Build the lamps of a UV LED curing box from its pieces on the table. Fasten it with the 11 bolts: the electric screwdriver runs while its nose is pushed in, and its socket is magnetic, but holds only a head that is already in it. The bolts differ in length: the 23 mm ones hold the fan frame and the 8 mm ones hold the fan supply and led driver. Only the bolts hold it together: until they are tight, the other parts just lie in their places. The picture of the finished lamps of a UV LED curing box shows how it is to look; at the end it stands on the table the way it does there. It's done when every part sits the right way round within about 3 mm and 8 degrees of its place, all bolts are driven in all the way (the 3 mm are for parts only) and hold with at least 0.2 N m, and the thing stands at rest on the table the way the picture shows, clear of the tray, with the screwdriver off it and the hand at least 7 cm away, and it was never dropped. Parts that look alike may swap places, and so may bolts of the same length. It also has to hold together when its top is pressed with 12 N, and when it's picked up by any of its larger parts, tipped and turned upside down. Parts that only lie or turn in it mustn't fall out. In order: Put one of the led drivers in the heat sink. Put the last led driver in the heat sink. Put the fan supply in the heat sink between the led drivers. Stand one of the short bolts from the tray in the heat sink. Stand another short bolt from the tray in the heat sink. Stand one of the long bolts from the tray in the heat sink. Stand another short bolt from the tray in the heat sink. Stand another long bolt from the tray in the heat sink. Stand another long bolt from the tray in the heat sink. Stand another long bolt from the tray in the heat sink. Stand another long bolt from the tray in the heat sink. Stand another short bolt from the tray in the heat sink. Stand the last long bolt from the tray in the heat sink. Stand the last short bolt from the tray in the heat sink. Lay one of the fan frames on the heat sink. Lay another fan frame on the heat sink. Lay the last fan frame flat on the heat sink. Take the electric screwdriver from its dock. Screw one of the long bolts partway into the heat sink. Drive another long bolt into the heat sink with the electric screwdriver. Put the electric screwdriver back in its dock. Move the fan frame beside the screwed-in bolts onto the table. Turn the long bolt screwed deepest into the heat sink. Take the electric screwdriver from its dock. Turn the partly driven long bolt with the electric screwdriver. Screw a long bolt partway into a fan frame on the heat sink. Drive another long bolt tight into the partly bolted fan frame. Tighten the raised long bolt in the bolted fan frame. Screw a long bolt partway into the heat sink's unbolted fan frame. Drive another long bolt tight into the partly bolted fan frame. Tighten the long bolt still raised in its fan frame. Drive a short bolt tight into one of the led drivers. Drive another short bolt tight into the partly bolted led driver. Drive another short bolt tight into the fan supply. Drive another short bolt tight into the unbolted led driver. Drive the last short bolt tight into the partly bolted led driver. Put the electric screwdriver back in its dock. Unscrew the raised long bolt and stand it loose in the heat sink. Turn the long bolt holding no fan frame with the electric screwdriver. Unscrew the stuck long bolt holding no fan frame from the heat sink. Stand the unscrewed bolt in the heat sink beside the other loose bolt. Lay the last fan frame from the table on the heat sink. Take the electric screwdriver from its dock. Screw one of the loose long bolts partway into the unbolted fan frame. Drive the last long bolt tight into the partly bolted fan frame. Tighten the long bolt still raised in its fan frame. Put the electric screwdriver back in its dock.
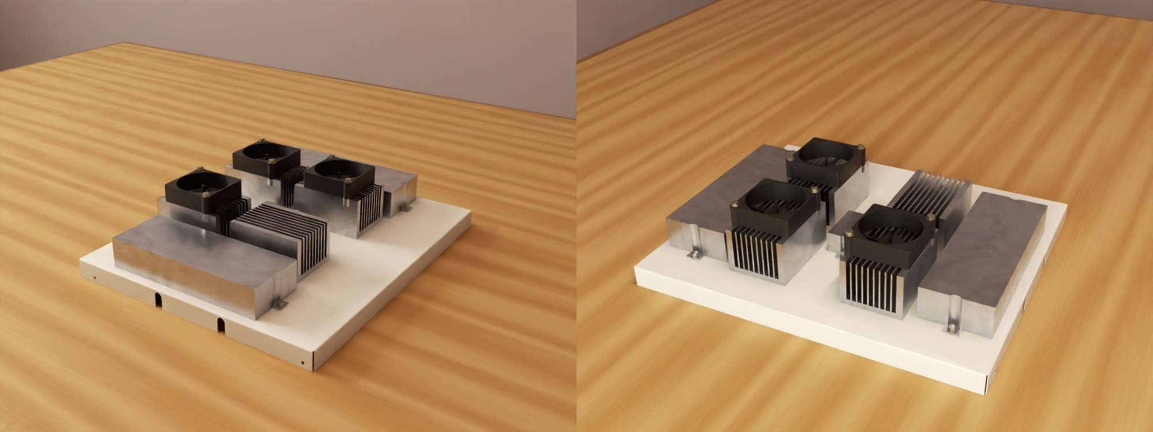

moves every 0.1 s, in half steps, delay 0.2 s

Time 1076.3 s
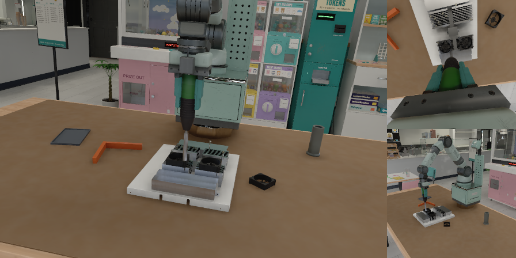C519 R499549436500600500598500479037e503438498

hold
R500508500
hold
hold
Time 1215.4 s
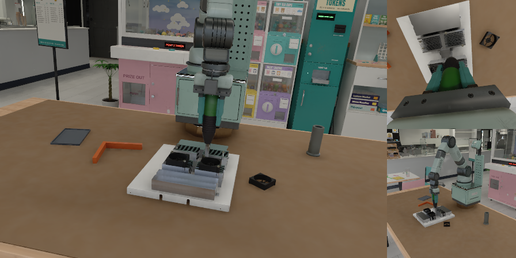C519 R514564452500600500598500479037e514438498

R500506500
hold
hold
R500506500
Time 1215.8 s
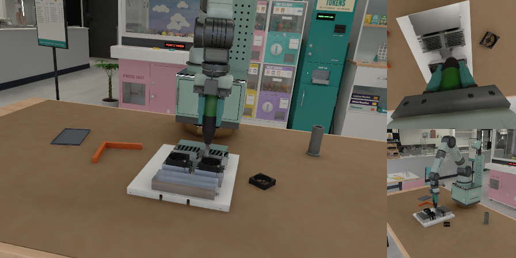C519 R514564452500600500598500480037e514438498

hold
hold
hold
hold
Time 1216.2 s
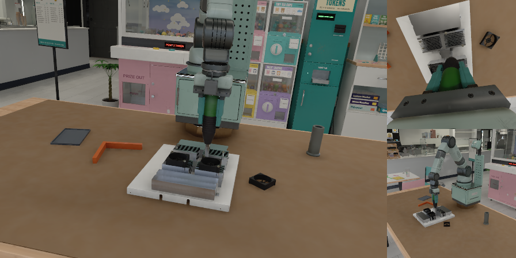C519 R514564452500600500598500479037e514438498

R501508502
hold
hold
hold
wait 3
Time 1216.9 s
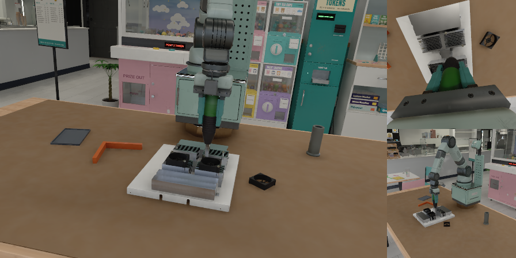C519 R514564452500600500598501479037e515438498

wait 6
R500500500
R498484501
R497464502
R495440503
R484426508
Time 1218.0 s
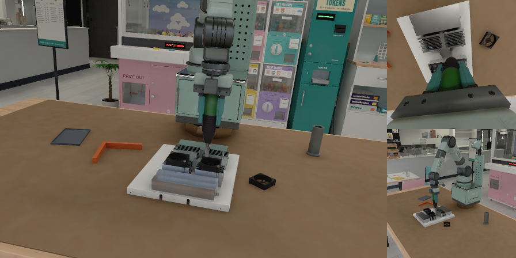C519 R514562452500600500598500479037e514436500

R460428520
R439440535
R430450543
R431458547
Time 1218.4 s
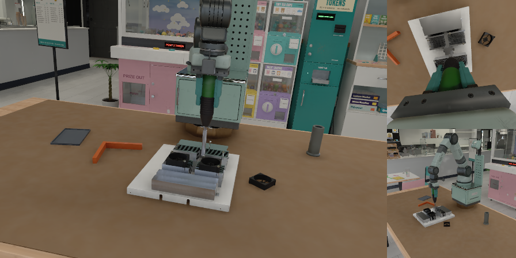C519 R508549455500600500598500479037e511429511

R440472543
R451486538
R469504526
R481514515
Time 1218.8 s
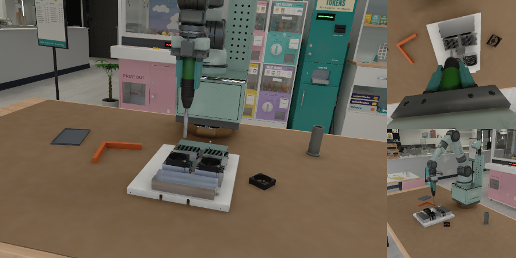C519 R495542464500600500598500479037e507425521

R493514507
R498506501
R500504500
R500504500
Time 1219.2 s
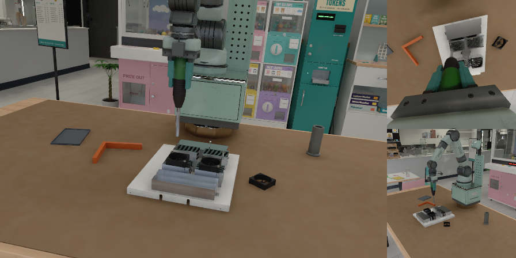C519 R492544467500600500598500479037e506425520

R500504500
R500502500
hold
hold
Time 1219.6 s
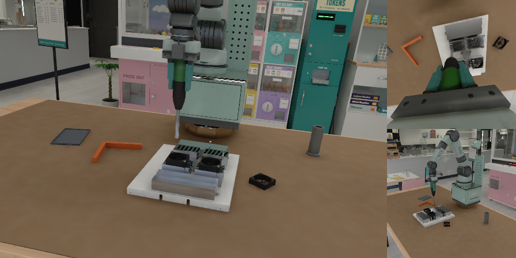C519 R492546467500600500598500479037e506426519

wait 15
R500502500
R501510502
R501516502
R503520501
